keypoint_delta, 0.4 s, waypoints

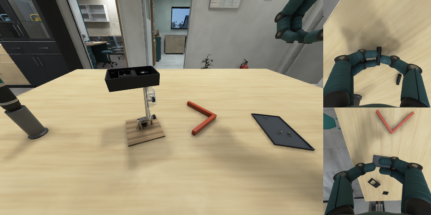R 255 17 229, 2 100 -1, 1 1 100, 6, tips 0 -12 129, 12 11 131, -12 11 131. L -606 257 133, -1 100 0, -74 0 67, 4, tips 0 14 130, 12 -7 131, -12 -7 131. Base. Head 0 35. Camera 274, 0 57 82, 100 0 0

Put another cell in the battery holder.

R500500500500500496500500505t500500500i500500500m500500500 L594395520494500491492501504t500495497i500504498m500505497 B500500500
